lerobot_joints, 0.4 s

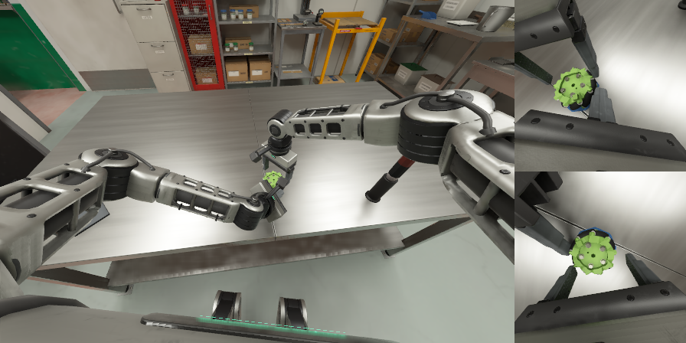R joints 85 6 -115 63 96 -66 -82, 508 -27 38, 1 -1 -100, 65 76 0, 89. L joints 62 20 -111 103 -4 -57 -118, 440 -41 19, 69 -40 -60, -70 -59 -41, 0. Torso joints 404. Base. Head 5 50. Camera 116 6 513, 64 6 -77, 9 -100 0
{"right_j1.pos": 85.0, "right_j2.pos": 5.7, "right_j3.pos": -114.6, "right_j4.pos": 63.3, "right_j5.pos": 96.1, "right_j6.pos": -65.6, "right_j7.pos": -82.3, "right_grip.pos": 81, "left_j1.pos": 61.9, "left_j2.pos": 20.5, "left_j3.pos": -110.7, "left_j4.pos": 102.9, "left_j5.pos": -3.7, "left_j6.pos": -56.9, "left_j7.pos": -118.2, "left_grip.pos": 0, "t1.pos": 404.2, "forward.pos": 0.0, "left.pos": 0.0, "turn_left.pos": 0.0, "pan.pos": 5.0, "tilt.pos": 50.1}

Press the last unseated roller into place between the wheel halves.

{"right_j1.pos": 84.5, "right_j2.pos": 6.3, "right_j3.pos": -113.9, "right_j4.pos": 62.8, "right_j5.pos": 96.9, "right_j6.pos": -65.5, "right_j7.pos": -82.9, "right_grip.pos": 80, "left_j1.pos": 61.8, "left_j2.pos": 20.2, "left_j3.pos": -110.6, "left_j4.pos": 102.0, "left_j5.pos": -3.7, "left_j6.pos": -55.9, "left_j7.pos": -118.1, "left_grip.pos": 0, "t1.pos": 404.0, "forward.pos": 0.0, "left.pos": 0.0, "turn_left.pos": 0.0, "pan.pos": 5.0, "tilt.pos": 50.0}
